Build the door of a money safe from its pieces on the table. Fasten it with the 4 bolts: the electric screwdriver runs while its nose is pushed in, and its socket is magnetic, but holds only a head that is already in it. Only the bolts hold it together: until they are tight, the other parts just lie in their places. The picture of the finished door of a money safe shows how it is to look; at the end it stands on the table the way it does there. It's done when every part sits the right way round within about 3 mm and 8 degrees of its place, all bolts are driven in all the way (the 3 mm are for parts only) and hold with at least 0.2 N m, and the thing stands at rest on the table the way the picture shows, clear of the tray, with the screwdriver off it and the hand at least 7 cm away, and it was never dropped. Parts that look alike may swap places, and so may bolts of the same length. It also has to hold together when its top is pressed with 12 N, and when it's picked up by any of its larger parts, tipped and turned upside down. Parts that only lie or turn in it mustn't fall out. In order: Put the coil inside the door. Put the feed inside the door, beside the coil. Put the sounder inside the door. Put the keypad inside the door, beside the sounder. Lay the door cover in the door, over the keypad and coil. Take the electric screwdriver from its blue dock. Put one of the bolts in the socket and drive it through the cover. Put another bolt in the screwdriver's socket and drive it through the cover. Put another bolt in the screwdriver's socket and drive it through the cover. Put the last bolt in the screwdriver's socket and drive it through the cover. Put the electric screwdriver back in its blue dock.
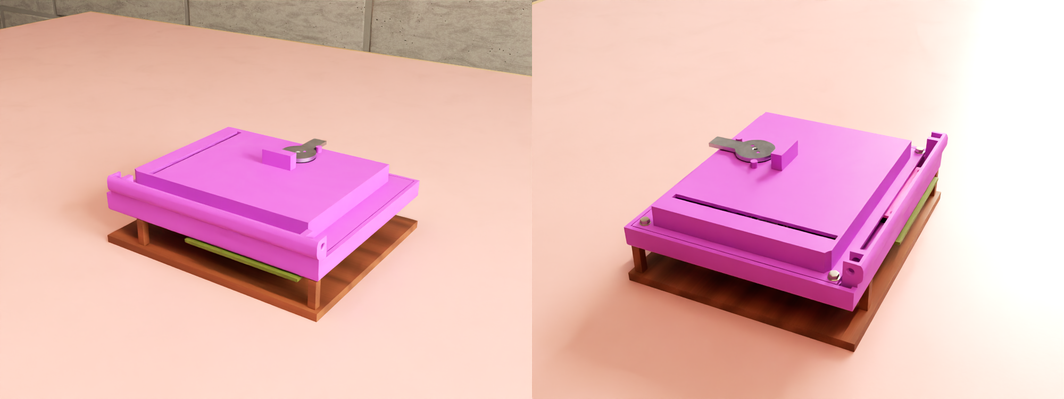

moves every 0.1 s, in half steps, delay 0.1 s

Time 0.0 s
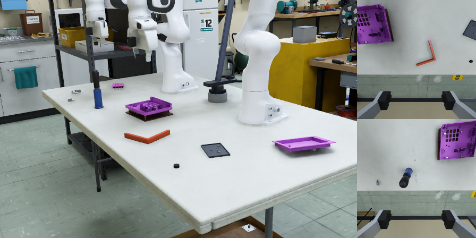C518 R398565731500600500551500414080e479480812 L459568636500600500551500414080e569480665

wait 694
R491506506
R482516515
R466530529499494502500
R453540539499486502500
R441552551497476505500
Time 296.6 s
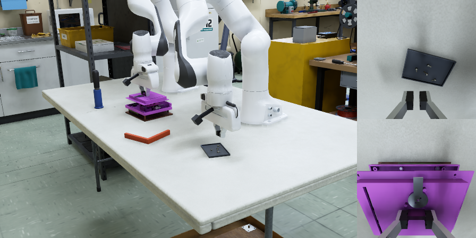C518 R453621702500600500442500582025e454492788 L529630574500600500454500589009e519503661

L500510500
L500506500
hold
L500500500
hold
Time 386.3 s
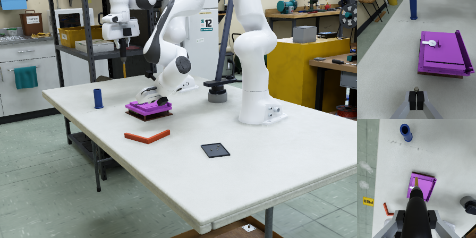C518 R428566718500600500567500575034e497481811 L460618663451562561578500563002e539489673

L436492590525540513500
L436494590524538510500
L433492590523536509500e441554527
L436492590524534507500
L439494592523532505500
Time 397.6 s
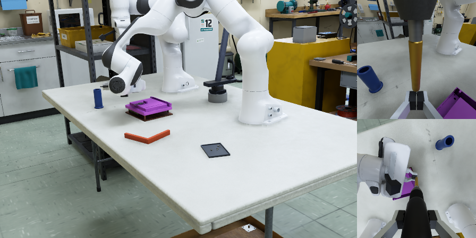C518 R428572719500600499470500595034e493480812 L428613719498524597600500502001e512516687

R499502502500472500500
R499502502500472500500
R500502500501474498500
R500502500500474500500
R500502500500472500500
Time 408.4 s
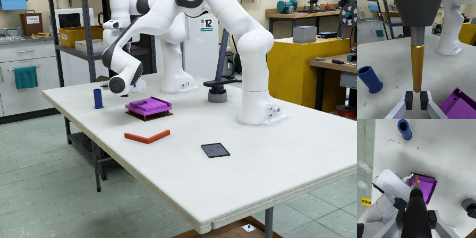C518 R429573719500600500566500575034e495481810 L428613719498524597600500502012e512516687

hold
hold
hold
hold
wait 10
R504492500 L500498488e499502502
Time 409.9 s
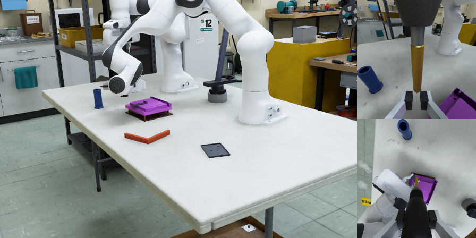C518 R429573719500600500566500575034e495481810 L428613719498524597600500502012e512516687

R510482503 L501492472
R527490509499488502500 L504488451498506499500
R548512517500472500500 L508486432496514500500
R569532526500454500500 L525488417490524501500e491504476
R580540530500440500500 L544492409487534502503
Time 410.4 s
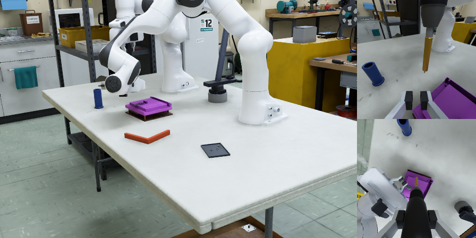C518 R436573721500600499555501584034e500481813 L430610707505526596600500495012e511516684

R582546531500436500500e538508537 L556494408485542502500
R576548530501440498500 L560494405484546504500
R556550523501454498500 L562494406482548506495e495504490
R532548513501472498500 L563496405481550507500
R511538505501488498500 L563496405480554509500
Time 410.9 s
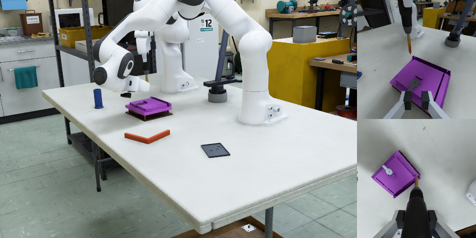C518 R455586728500600499506501600034e508483822 L445608683538541583591501458015e510516679

R504524500 L559494403481556512505e503498502
R501510498 L558496402483558513500
R500504500 L557498403482560515500
R500500500 L556500401484560518500e521478520
L556504401486562519500
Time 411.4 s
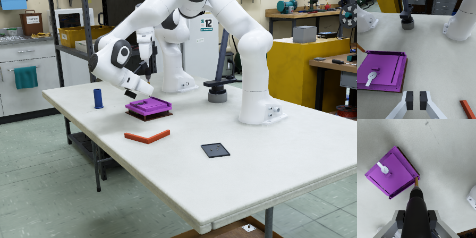C518 R456591729501600499503500600034e505482820 L461607657565559548559501419010e511513680

L555506398488562520500
L551506400490564524500
L550506399492564525500e550452510
L547506400494564525500
L547508400498564527500
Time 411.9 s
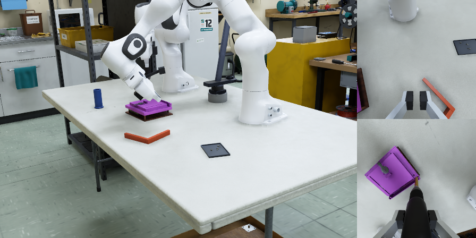C518 R456591729501600499503501600034e505482820 L475609630566575506507502400010e521503683

L547510400501564526500e560448475
L546512402503564525500
L546512402506564525500
L549512401510562525500e552462442
L551512405513560522500
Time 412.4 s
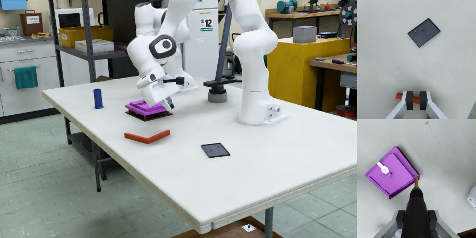C518 R456591728501600499503501600034e505482820 L487612604542588478451501413010e535491674

R500498500500498500500 L551510405514560520500
L548512405516558519500
L546510406517554515500
L544506409516548512500
L546504418514544511500
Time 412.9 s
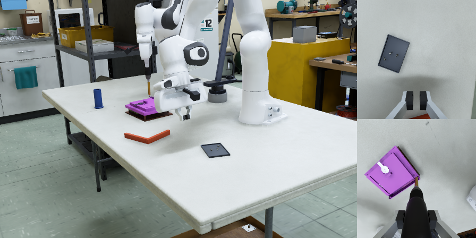C518 R456591729501600499503501600034e505482820 L500615579515596477413502450010e545486657

L553506432515544509500
L560508455516544508500
L563508508517544506500
L560514555517544503500
L548538571516542500500
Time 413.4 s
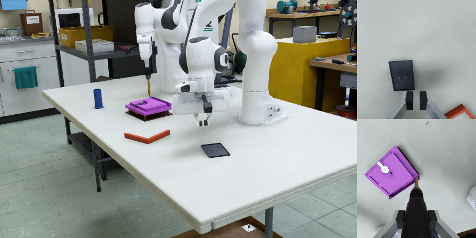C518 R456591729501600499503501600034e505482820 L515616571501599489401500490010e552485645

L535562559514536499500
L520570536513526498500
L509560515508516498500
L501540503505508499500
L500522500
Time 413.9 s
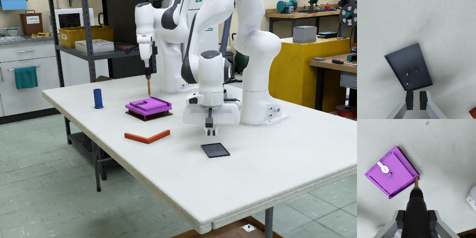C518 R456591728501600499502501600034e505482820 L522631581500600500401500516010e548488642

L498510499
L498506499
L498504499
hold
hold
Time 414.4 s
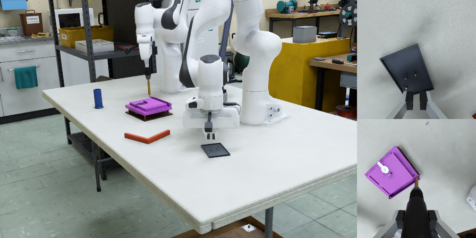C518 R456591729501600499503501600034e505482820 L521633581500600501401500516010e545490639

hold
hold
hold
hold
hold
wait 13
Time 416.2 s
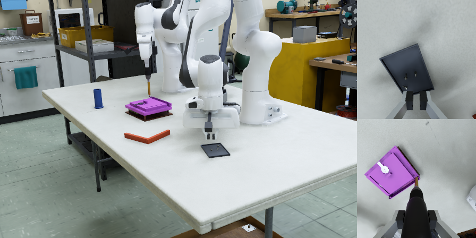C518 R456591729501600499503501600034e505482820 L521633581500600501401500516010e545490639

hold
hold
hold
hold
hold
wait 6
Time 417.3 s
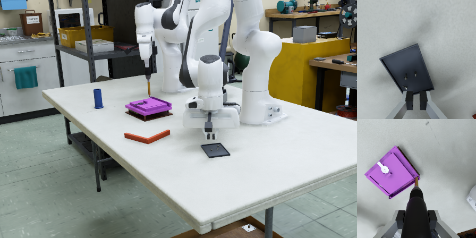C518 R456591729501600499503501600034e505482820 L521633581500600501401500516010e545490639

hold
hold
hold
hold
hold
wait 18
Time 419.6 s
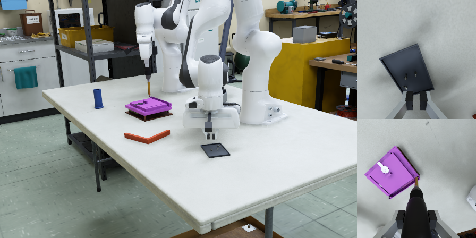C518 R456591729501600499503501600034e505482820 L521633581500600501401500516010e545490639

hold
hold
hold
hold
hold
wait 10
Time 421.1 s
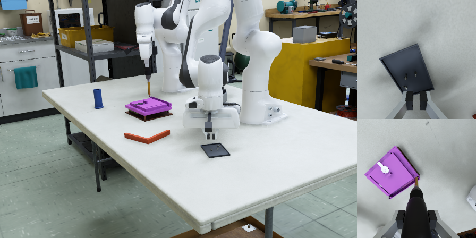C518 R456591729501600499503501600034e505482820 L521633581500600501401500516010e545490639

hold
hold
hold
hold
hold
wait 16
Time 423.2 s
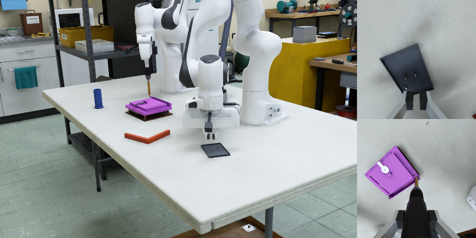C518 R456591729501600499503501600034e505482820 L521633581500600501401500516010e545490639

hold
hold
hold
hold
hold
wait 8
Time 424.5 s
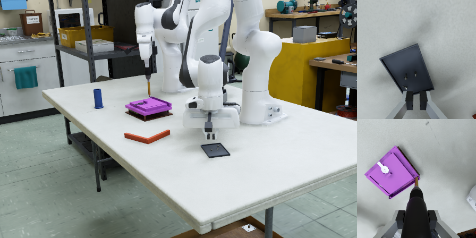C518 R456591729501600499503501600034e505482820 L521633581500600501401500516010e545490639

hold
hold
hold
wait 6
R500500500
R497504501
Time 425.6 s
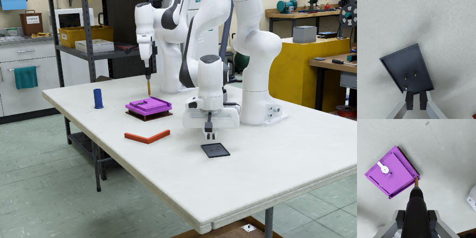C518 R456591729501600499503501600034e505482820 L521633581500600501401500516010e545490639

R496508502
R497510501
R500510500
R500510500
R500508500
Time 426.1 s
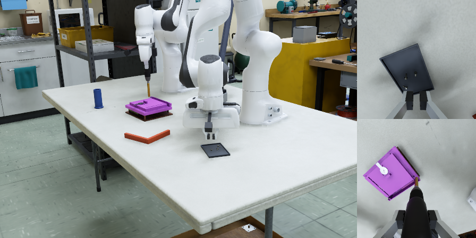C518 R455594729501600499503501600034e503482818 L521633581500600501401500516010e545490639

R500506500
R500504500
R502502501
R503502502
R503502502
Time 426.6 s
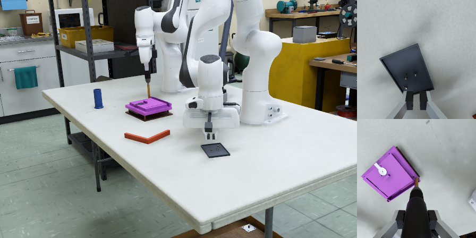C518 R455595729501600499503501600034e502481817 L521633581500600501401500516010e545490639

hold
hold
R501502503
R499502502
R497502501
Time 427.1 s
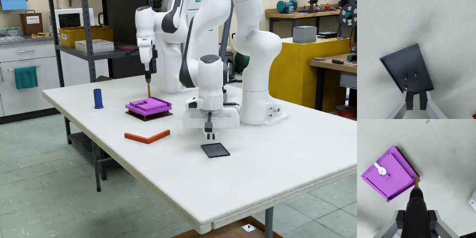C518 R456596729501600499503501600034e502481818 L521633581500600501401500516010e545490639

R497502498
R499502497
R502502497
hold
R500504500
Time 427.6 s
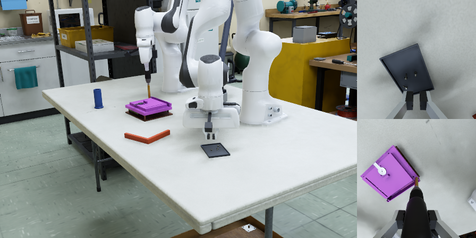C518 R455596729501600500503500600034e502481817 L521633581500600501401500516010e545490639

R499506502
R499508502
R500498500
hold
hold
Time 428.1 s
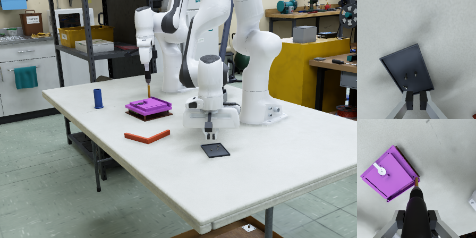C518 R455595729501600500503500600034e502481817 L521633581500600501401500516010e545490639

hold
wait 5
R500498500
R502490501
R503482499
R500476500
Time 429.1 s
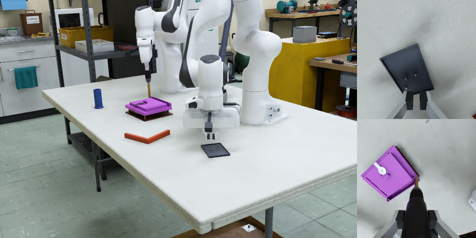C518 R456595729501600499503501600034e502481818 L521633581500600501401500516010e545490639

R499478502
hold
hold
R500498500
hold
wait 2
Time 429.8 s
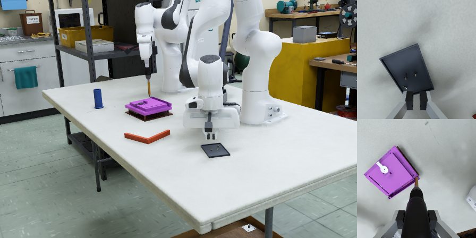C518 R456591729501600499503501600034e505482820 L521633581500600501401500516010e545490639

hold
hold
hold
hold
hold
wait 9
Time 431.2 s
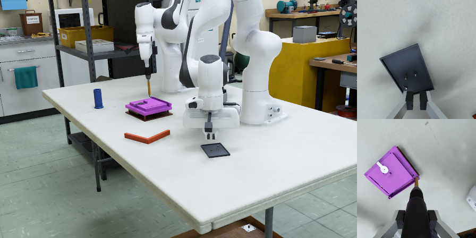C518 R456591729501600499503501600034e505482820 L521633581500600501401500516010e545490639

hold
hold
hold
hold
hold
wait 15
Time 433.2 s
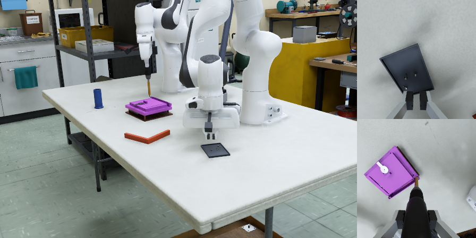C518 R456591729501600499503501600034e505482820 L521633581500600501401500516010e545490639

hold
hold
hold
hold
hold
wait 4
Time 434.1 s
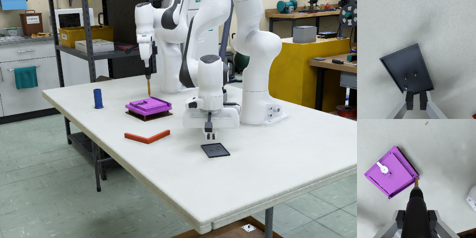C518 R456591729501600499503501600034e505482820 L521633581500600501401500516010e545490639

hold
hold
hold
hold
hold
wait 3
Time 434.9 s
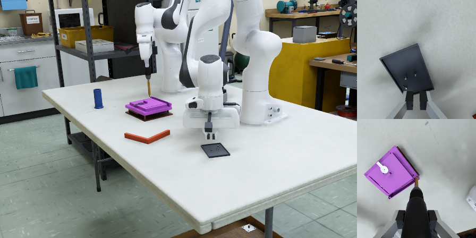C518 R456591729501600499503501600034e505482820 L521633581500600501401500516010e545490639

hold
hold
hold
hold
hold
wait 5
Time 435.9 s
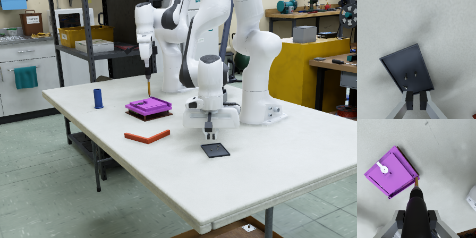C518 R456591729501600499503501600034e505482820 L521633581500600501401500516010e545490639

hold
hold
hold
hold
hold
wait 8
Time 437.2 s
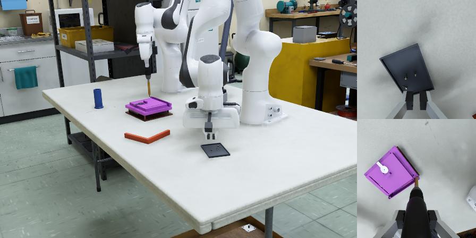C518 R456591729501600499503501600034e505482820 L521633581500600501401500516010e545490639

hold
hold
hold
hold
hold
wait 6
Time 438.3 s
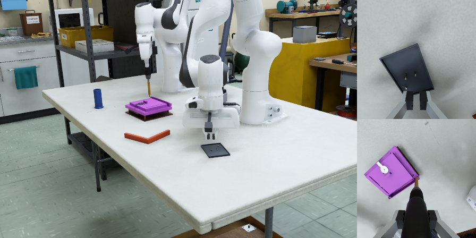C518 R456591729501600499503501600034e505482820 L521633581500600501401500516010e545490639

hold
hold
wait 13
R498500499
R497502498
R497504498
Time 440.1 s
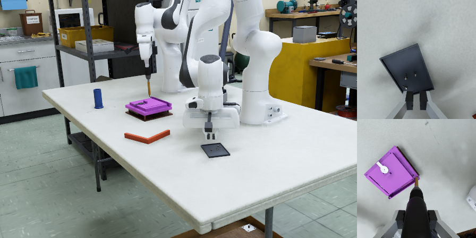C518 R456591729501600499503501600034e505482820 L521633581500600501401500516010e545490639

R499506497
R500510500
R500510500
R500508500
R500506500
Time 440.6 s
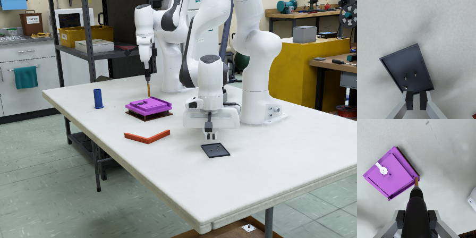C518 R455594729501600499503501600034e503482818 L521633581500600501401500516010e545490639

R502504501
R502504501
R502502501
R503502499
R503500499
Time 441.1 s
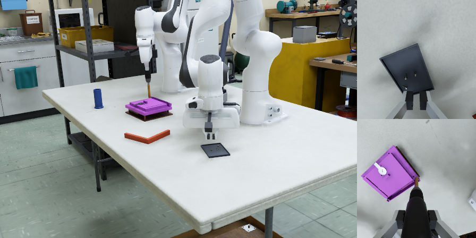C518 R455595729501600499503501600034e502481818 L521633581500600501401500516010e545490639

R501500503
hold
R497500501
R496500500
R497500498
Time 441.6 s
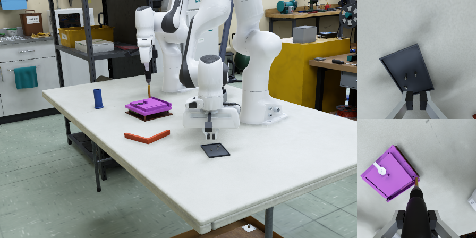C518 R456596729501600499502501600034e502481818 L521633581500600501401500516010e545490639

R499500497
R502500497
hold
R502502501
R501506503
